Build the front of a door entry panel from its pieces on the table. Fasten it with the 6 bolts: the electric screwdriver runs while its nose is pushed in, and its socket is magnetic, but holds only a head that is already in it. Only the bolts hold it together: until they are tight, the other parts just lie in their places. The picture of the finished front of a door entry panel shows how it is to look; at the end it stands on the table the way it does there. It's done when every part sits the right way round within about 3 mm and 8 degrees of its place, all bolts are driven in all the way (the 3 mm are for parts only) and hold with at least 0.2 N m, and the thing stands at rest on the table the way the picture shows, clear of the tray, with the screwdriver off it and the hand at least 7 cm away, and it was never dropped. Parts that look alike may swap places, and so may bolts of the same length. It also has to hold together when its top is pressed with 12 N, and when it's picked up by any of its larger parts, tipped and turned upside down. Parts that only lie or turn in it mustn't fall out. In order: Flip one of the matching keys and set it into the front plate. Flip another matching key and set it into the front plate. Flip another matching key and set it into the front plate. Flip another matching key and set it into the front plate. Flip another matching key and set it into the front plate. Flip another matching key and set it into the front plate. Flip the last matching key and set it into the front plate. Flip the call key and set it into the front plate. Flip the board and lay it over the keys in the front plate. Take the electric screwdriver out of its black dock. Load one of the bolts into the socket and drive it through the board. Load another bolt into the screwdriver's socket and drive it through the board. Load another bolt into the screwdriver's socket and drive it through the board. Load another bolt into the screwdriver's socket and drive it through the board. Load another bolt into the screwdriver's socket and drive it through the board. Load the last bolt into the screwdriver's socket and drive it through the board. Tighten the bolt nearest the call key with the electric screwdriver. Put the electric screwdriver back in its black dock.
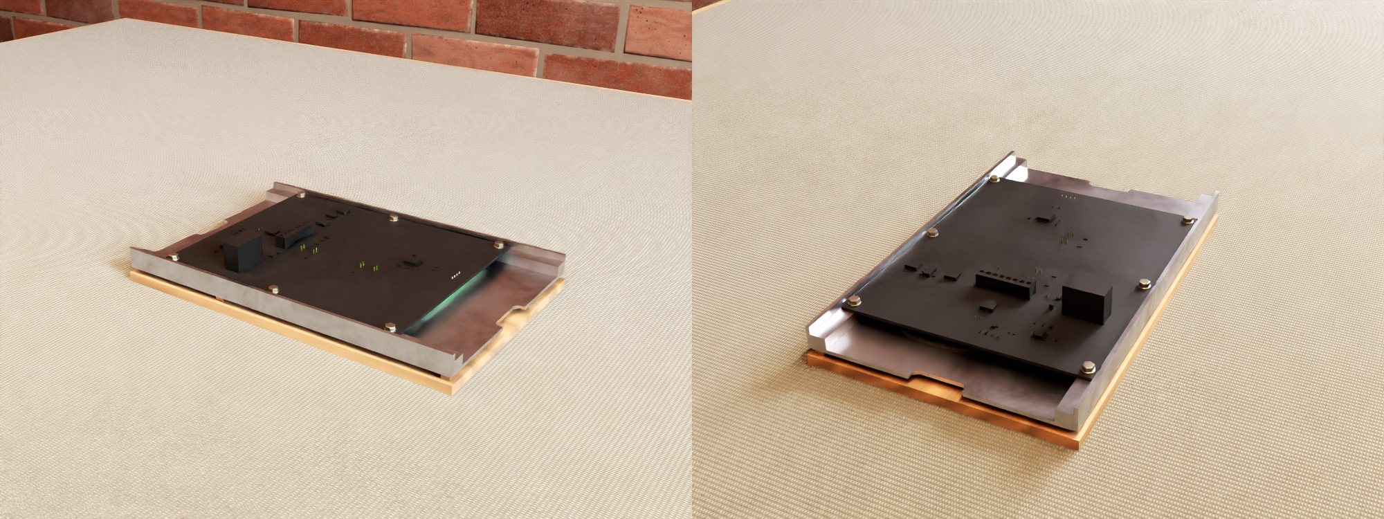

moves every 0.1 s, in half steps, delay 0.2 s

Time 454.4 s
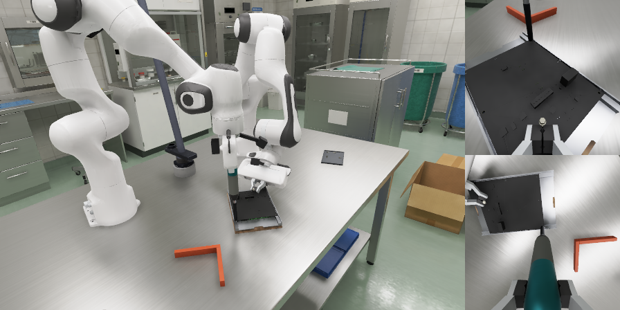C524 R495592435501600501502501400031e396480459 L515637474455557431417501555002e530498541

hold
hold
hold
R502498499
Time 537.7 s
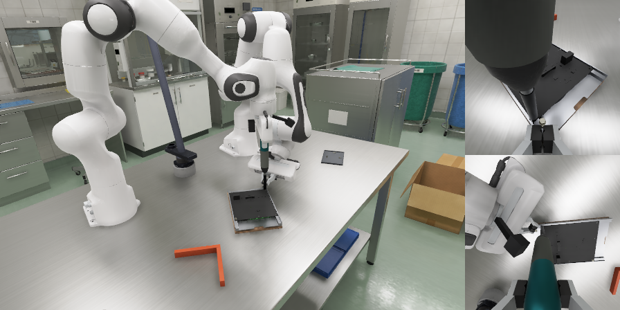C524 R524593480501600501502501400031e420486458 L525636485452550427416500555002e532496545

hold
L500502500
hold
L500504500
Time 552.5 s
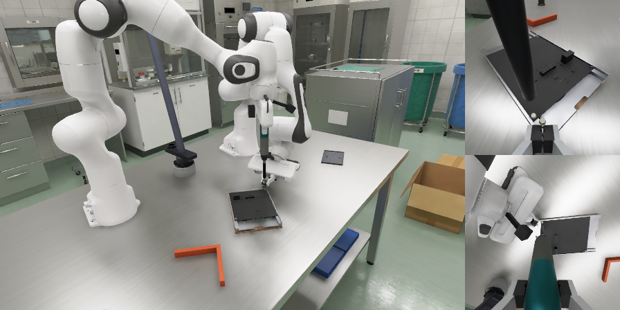C524 R524580480499600501503501400031e415484460 L525637485452549427416501555002e533497544

hold
hold
hold
hold
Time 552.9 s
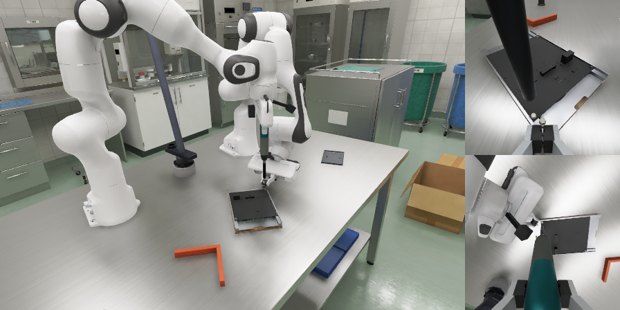C524 R524580480499600501503501400031e415484460 L525637485452549427416501555002e533497544

hold
hold
hold
hold
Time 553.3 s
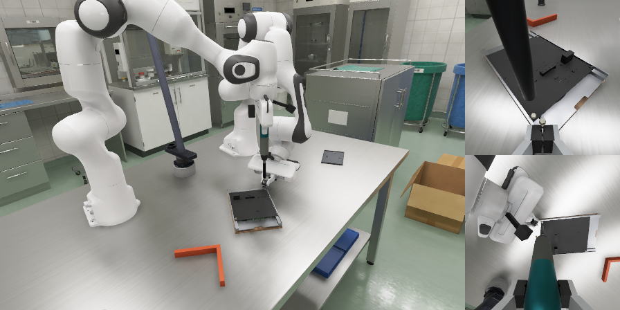C524 R524580480499600501503501400031e415484460 L525637485452549427416501555002e533497544

R502484500 L505490505
R502462500 L515468514
R507436498500498498500 L533450500497500503500
R514418491 L552446472490500506500
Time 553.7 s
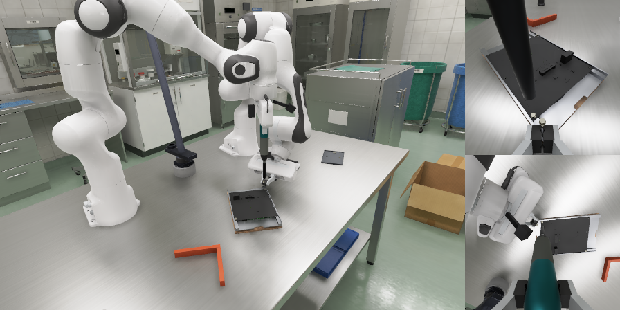C524 R524579480499600501503501400031e415484460 L525636486452549427416500555002e532496545

R529414480500498500500 L563450445486502509500
R542420469500496502500 L568452430483502510500
R560442457501496502500 L569458426483500512500
R574464448 L569462426481498512500
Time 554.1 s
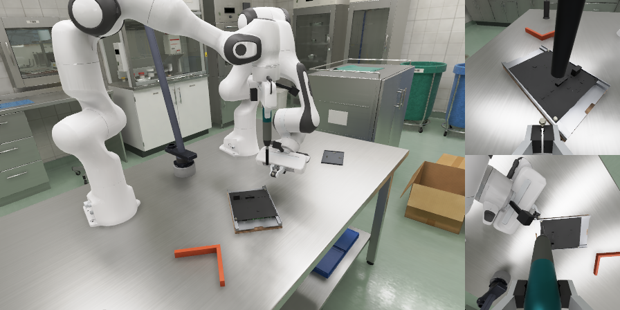C524 R527563478500600501504501400031e412483460 L535625481450543425417500555002e533492551

R580486443500498500500 L563468435483498510500
R581496448 L556472446486498507500
R570500457500496498500 L543478459488498505500
R556504464 L527484474493500504500
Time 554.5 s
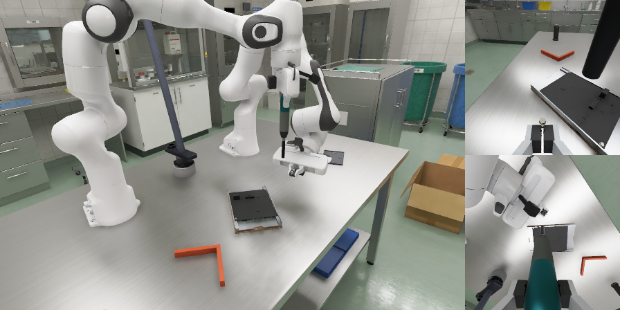C524 R542555467499600501507501400031e424488456 L550617466447530421417500556002e539497548

R540502473 L514492487
R527500484 L505496495498498500500
R514498493
hold
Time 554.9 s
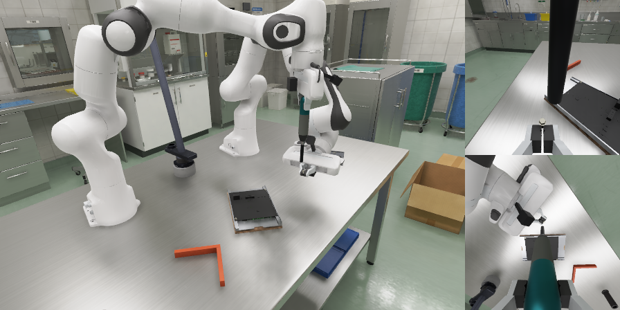C524 R554555459499600501509502400031e435495452 L556613459446524419417500556002e542499547

hold
hold
hold
R500498500
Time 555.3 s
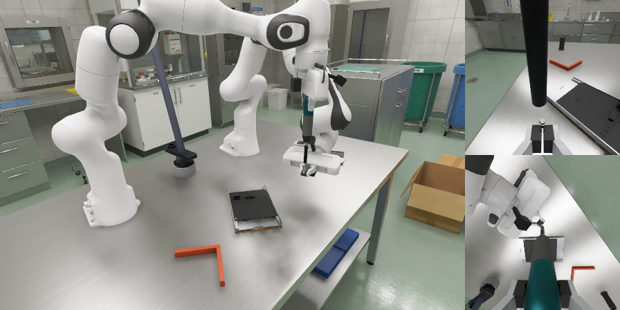C524 R556555458500600501509501400031e437496451 L556613459447524419416500555002e542499547

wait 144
R498510500
R496528501
R496534501
R498524500
R500514500
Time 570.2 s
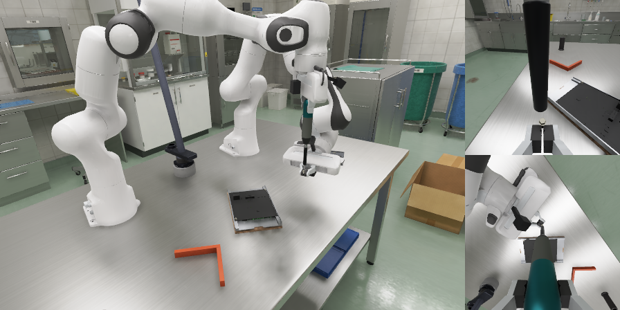C524 R555558458500600501509501400031e436496451 L556613459447524419416500555002e542499547

R500510502
R500506500
R500502498
R502500499
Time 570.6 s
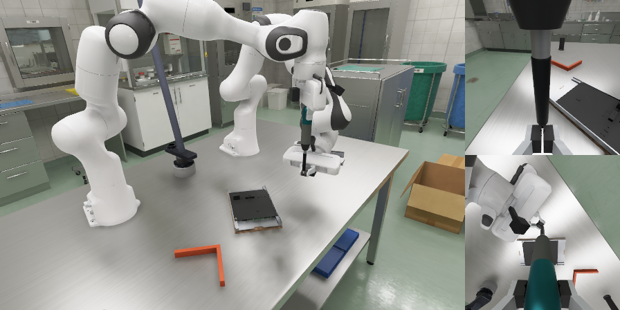C524 R555563458500600501509501400031e436496451 L556613459447524419416500555002e542499547

R502498500
R499498504498502500500
R497498503499506498500
R496498501500510498500
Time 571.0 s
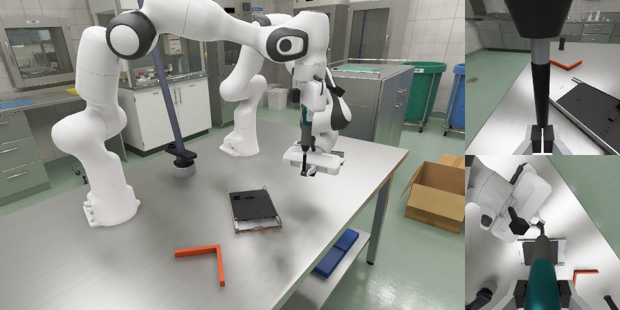C524 R555564458499600502509502400031e437496451 L556613459447524419416500555002e542499547

R499498498500516500500
R501498496500516500500
R501498496500512502500
R503498497500502500500
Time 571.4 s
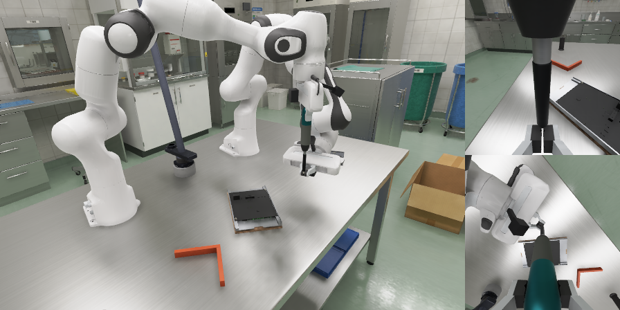C524 R555563458500600501501501400031e436496451 L556613459447523419416500555002e542499547

R502500500498492500500
R502498500498486500500
R500498502498482500500
R498498500500486500500
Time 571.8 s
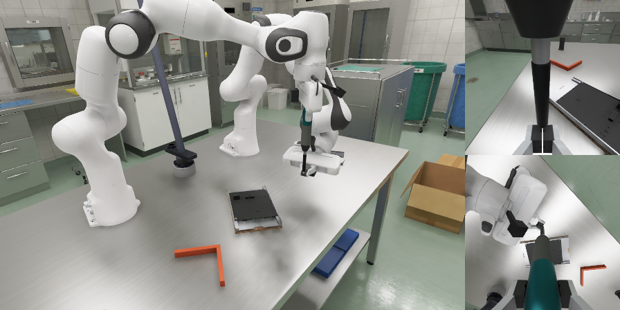C524 R555564458500600502499502400031e437496451 L556613459447524419416500555001e542499547

R498500500500492500500
R498500500500500500500
R498498500498508500500
R500498500498514500500
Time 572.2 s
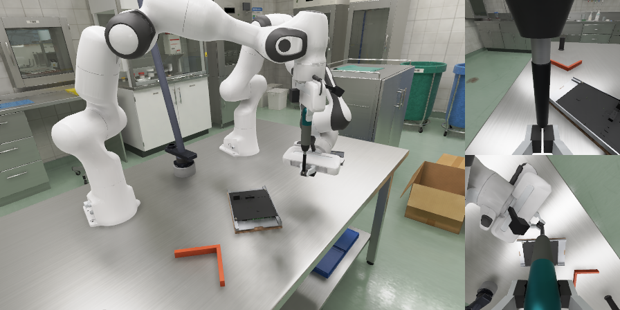C524 R555564458500600502509502400031e436496451 L556613459447524419416500555002e542499547

R502500499500518502500
R502500500500514502500
R502500500498508500500
R500500502498500500500
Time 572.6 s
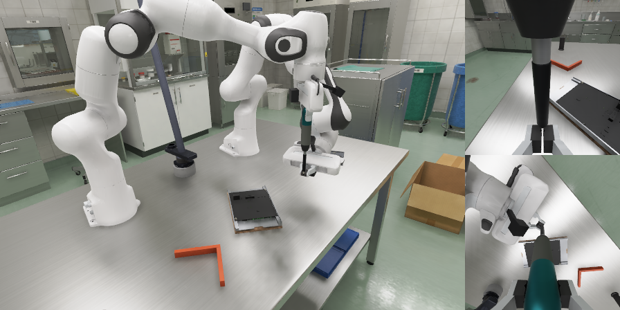C524 R555564458500600501499501400031e436496451 L556613459447524419417500555001e542499547

R500502498500492500500
R499502498500492500500 L500498500
hold
hold
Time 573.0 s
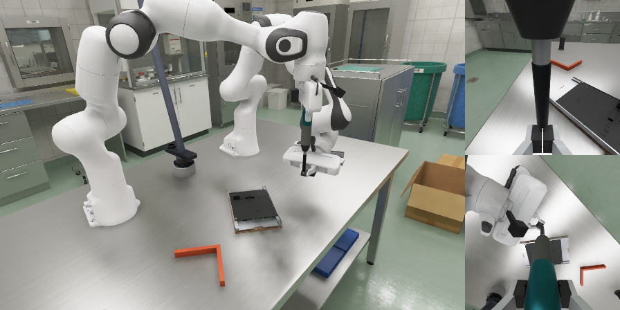C524 R555564459500600501499501400031e437496451 L556614459447524419416500555001e542499547

hold
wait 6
R500500500
R500498500
L500500500500500500515
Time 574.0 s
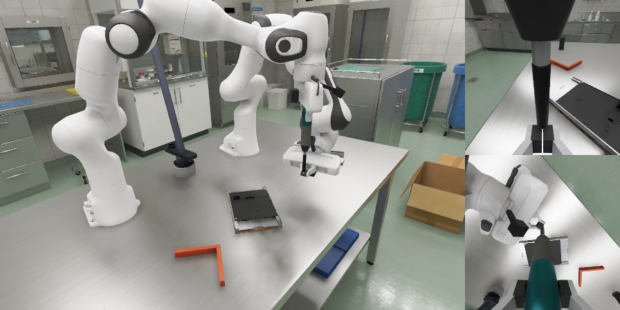C524 R555564458500600501500501400031e436496451 L556613459447524419416500555001e542499547

R500498500 L500500500500500500508
hold
hold
hold
hold
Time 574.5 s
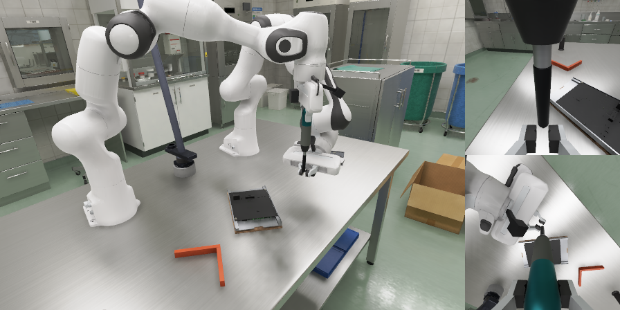C524 R555564458499600501500501400031e437496451 L556613459447524419417500555009e542499547

R500494500
R500490500
R500482500
R498476500
R491478494 L504498507
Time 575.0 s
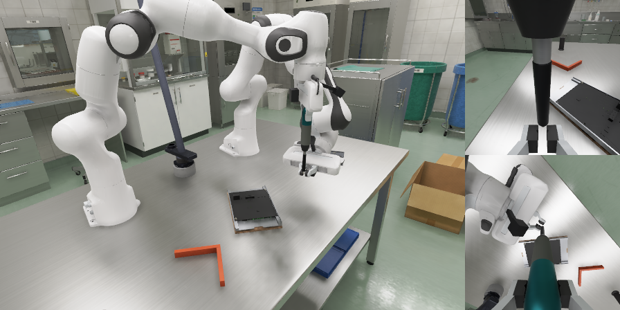C524 R555563458499600501500501400031e436496451 L556613459447524419417500555009e542499547

R476486482500498500500 L519494525
R461500468 L530490544499502496500
R446514458 L537492560498504483500
R439532454500500500500 L537496567495508468500
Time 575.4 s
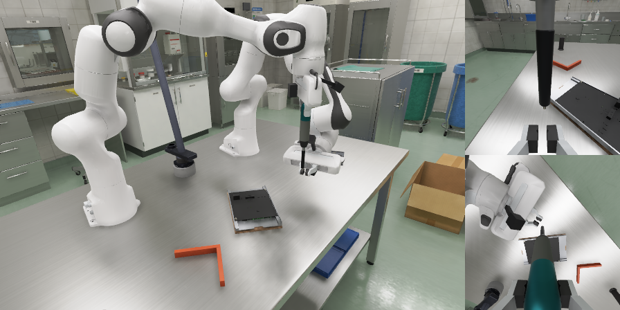C524 R553560457499600501501501400031e434494451 L558613461447524419417500555009e542498548

R439548456 L538502565495514453500
R443560462500498500500 L532508561495520445500
R447564462 L531510559495522443500
R455558466 L532512561497524444500
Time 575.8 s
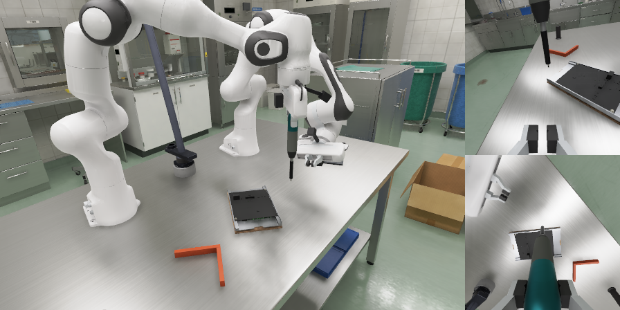C524 R541566448500600501501501400031e423488451 L566612475448533421422520559009e542494555

R465550473 L530512561497528444500
R478542482 L530514561497530446500
R488528491 L530514561499532446500
R495516495 L532514561500532449500
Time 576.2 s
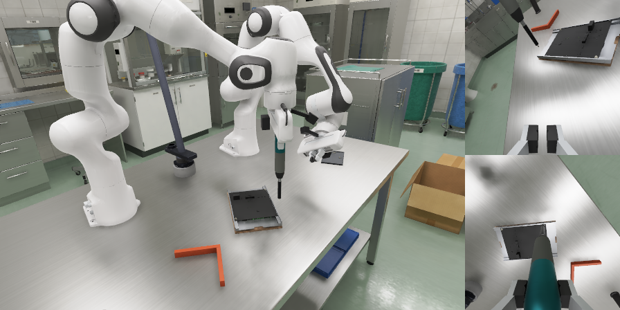C524 R531579441500600501502501400031e419486451 L573614488452551428449551569009e539490560

L532514561500534449500
L532514561502538451500
R500498500 L535514560503540453500
L535514560503542453500
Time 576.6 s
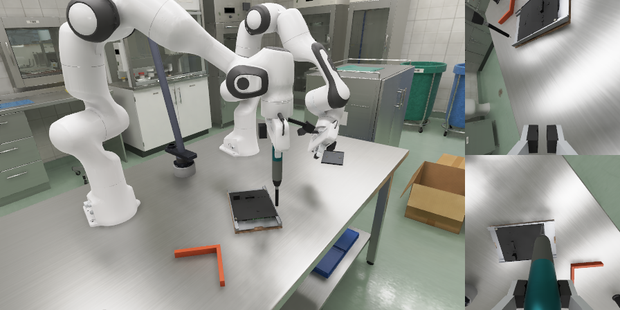C524 R529584439500600501502501400031e420487450 L579617499458565436484564575009e537488565

L533512559505544456500
L532510561506544458500
L532512563508546461500
L532512563508548461500
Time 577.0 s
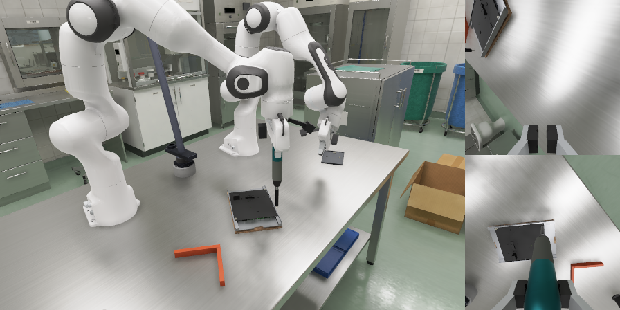C524 R529584439500600501502501400031e420487450 L587620514467580450536560572009e536487568

L532514561509550463500
L532514561510550465500
L532514561514550468500
L534514564513552470500
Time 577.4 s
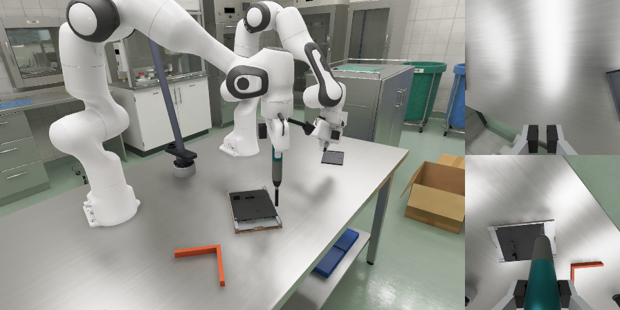C524 R529584439500600501502501400031e420487450 L594622528476590464573541554009e536486570

L532516563515554473500
L532518561516554475500
L531520557518552476500e512508484
L528524552517548480500
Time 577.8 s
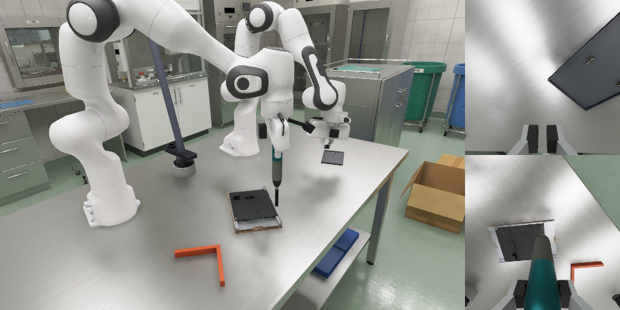C524 R529584439500600501502501400031e420487450 L600625540485596478594521528009e538486571

L520530538516542485500
L515530524513534489500
L507524512510522492500
L503516505507512496500
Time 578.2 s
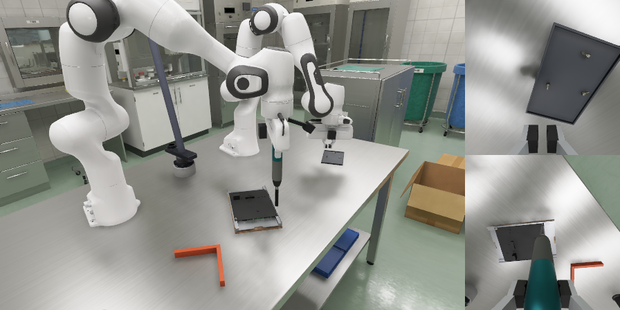C524 R529584439500600501502501400031e420487450 L607630552496600495599503488009e541489567

hold
hold
hold
hold
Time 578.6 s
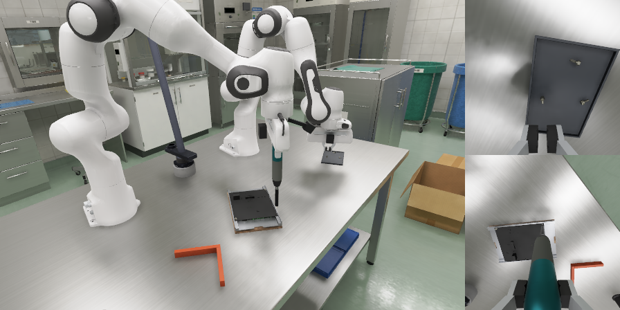C524 R529584439500600501502501400031e420487450 L608634554499600500597501477009e544491564

hold
hold
hold
hold
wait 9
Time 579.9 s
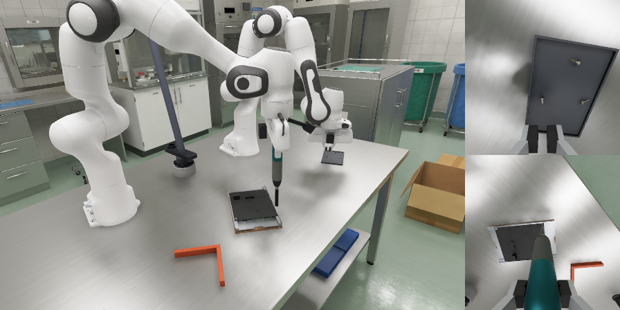C524 R529584439500600501502501400031e420487450 L608634554499600500597501477009e544491564

hold
hold
hold
hold
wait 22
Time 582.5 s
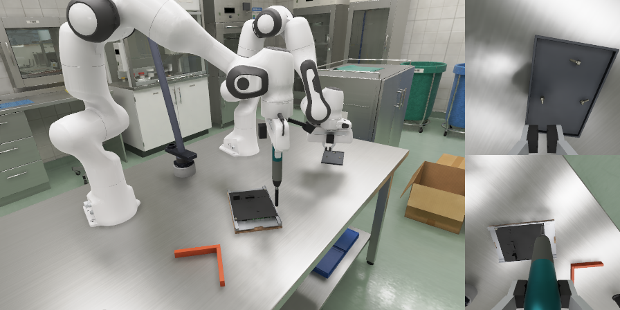C524 R529584439500600501502501400031e420487450 L608634554499600500597501477009e544491564

hold
hold
hold
hold
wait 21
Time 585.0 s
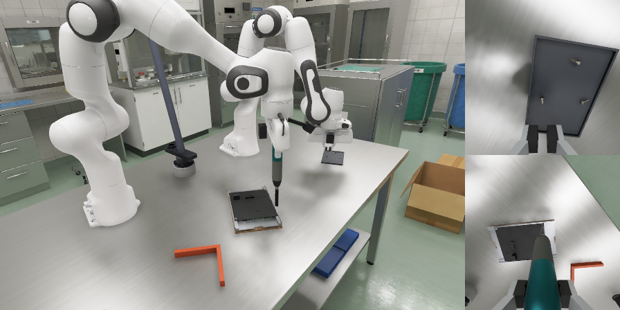C524 R529584439500600501502501400031e420487450 L608634554499600500597501477009e544491564

hold
hold
hold
hold
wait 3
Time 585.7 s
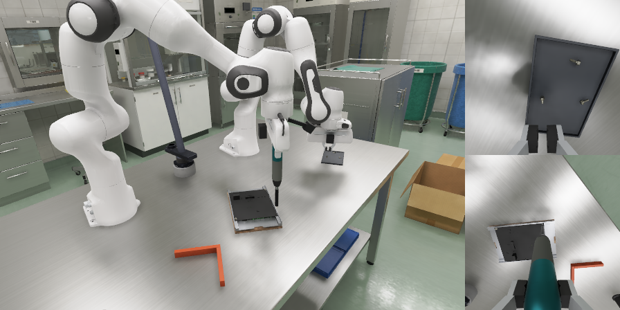C524 R529584439500600501502501400031e420487450 L608634554499600500597501477009e544491564

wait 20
R500500500 L500504500
R498514501 L500518498
R496530501 L500532498500498500500
R498530501 L500536500
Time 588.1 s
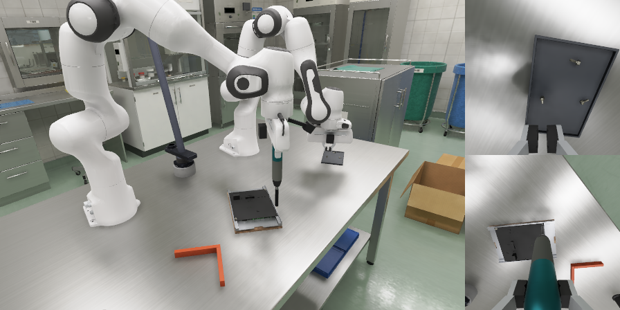C524 R529584439500600501502501400031e420487450 L608634554499600500597501477009e544491564

R500520500 L502530500
R500510500500498500500 L500522500500498500500
R500506500 L498516500
R502500499500500500500 L498508500
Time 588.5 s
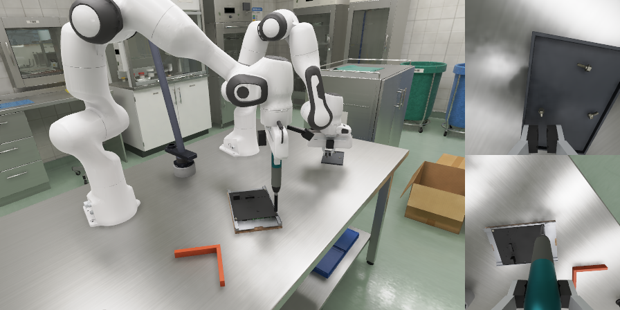C524 R529590439500600501502501400031e422487450 L608641553499600500598501478009e550495561

R505498497 L500506500
R504498501
R501500506 L500502500
R494500507
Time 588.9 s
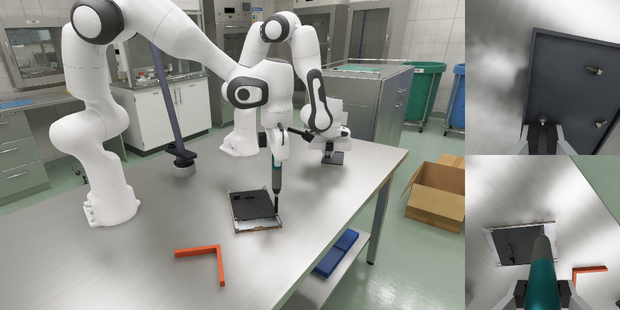C524 R529591439500600501502501400031e422488449 L607643553499600500598501479009e552497560

R491500502 L498500500500500500491
R493500496
R498500493 L500500500
R503500495
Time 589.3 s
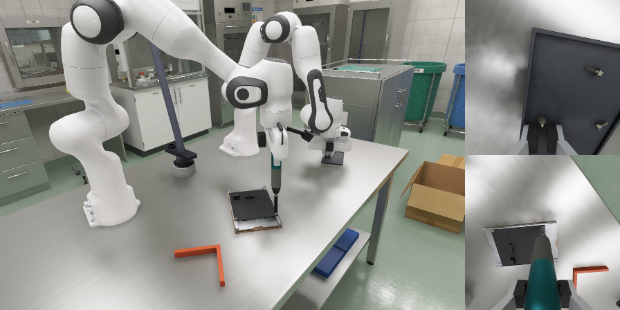C524 R529591440500600501502501400031e422488450 L607644553499600500598501479009e552497560

R507500498
R505500503
R502500507
R499502506
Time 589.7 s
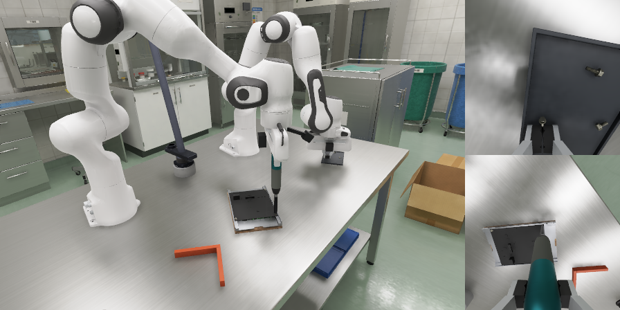C524 R529591439500600501502501400031e422488449 L607644553499600500598501479002e552497560

R495500503
R496498499
R499498496
R501498494
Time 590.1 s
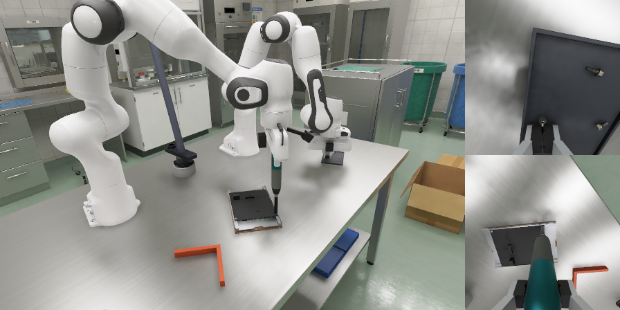C524 R529591440500600500502500400031e422488450 L607644553499600500598501479002e552497560

R503498497
R504498501500500502500
hold
R500500502
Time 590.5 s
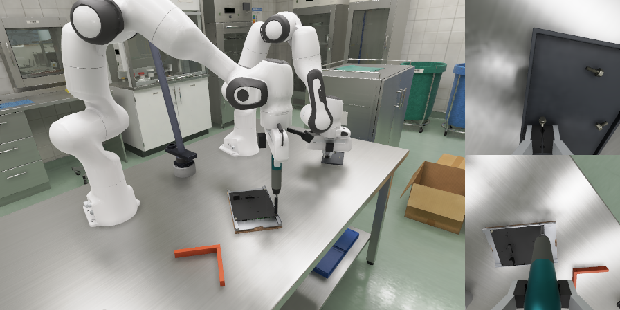C524 R529591439500600501502501400031e422488449 L607644553499600500598501479002e552497560

R496500501
R498500501
R500500500
hold
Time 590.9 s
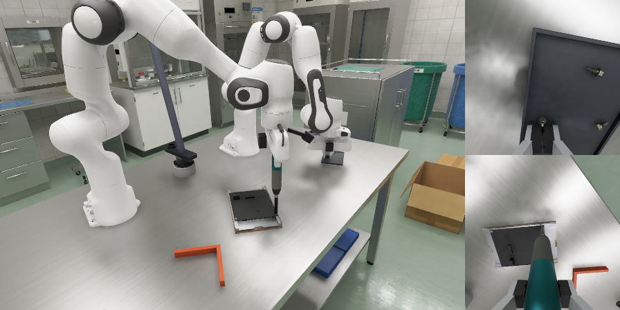C524 R529591439500600501502501400031e422488449 L607644553499600500598501479002e552497560

R500500500
hold
hold
hold
hold
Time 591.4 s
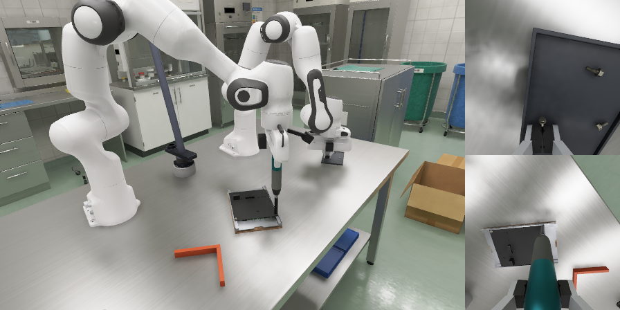C524 R529592439500600501502501400031e423488449 L607644553499600500598501479002e552497560

hold
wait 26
L500498500
R498500500 L500480500
R496504501 L499456498
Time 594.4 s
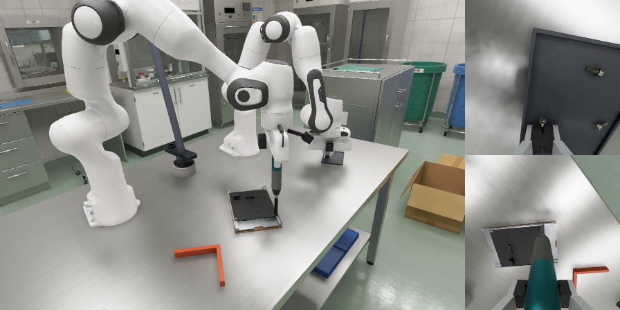C524 R529592439500600501502501400031e423488449 L607644553499600500598501479002e552497560

R496506501 L486438482498490501500
R498508501 L467432465495478505500
L453448447491464510500
R498508501 L443474437488450516500
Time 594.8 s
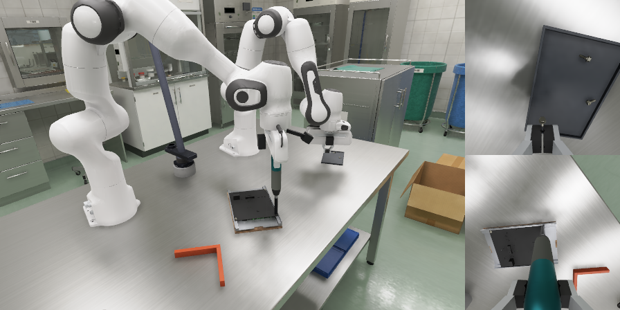C524 R529592439501600501502501400031e422488449 L605634551499600498599501484002e545492563

L435490431488444522500
L433494428490442524500
R498506500 L433496430492442525500
L432498432492442525500
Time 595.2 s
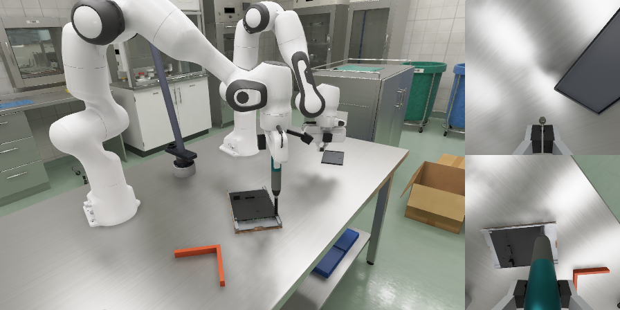C524 R529593440501600500502500400031e423488449 L595628539491599490598511516002e535486568

R498506500 L433498430493444527500
L435496429495444530500
R498506501 L436496425496444532500
L436498423498446533500
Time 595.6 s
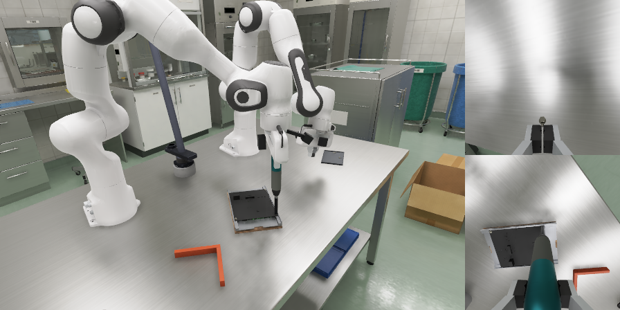C524 R529592439500600501502501400031e423488449 L578627523478595477575531558002e531485567

L436500425500448533500
L436498427502448535500
L435498429503448538500
R498506500 L437496429505450540500
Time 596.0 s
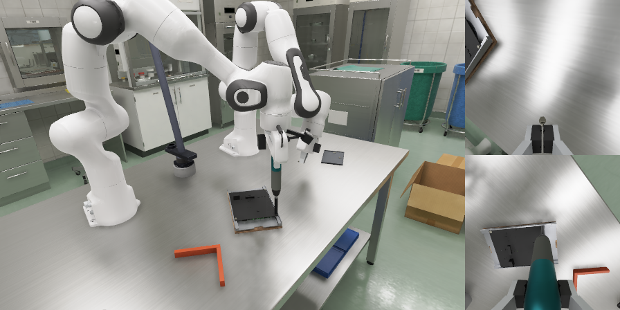C524 R529592440501600500502500400031e423488449 L565626507468588466536545582002e529486563

L437496429505452540500
L437496427507452541500e489510470
R498508500 L435494429510454544500
R498510501 L435492429509456546500
